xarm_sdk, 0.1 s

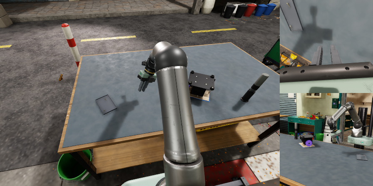R 607 13 107, -20 40 -89, 27 -85 -45, 20. Base. Camera 12 135 694, 69 -13 -71, -18 -98 0
arm.set_servo_cartesian([607.4, 13.2, 107.2, -153.5, 3.3, 19.5])
arm.set_gripper_position(155)
base.move(0.0, 0.0, 0.0)

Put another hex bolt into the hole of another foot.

arm.set_servo_cartesian([616.9, 59.6, 98.6, -159.6, 5.8, 21.5])
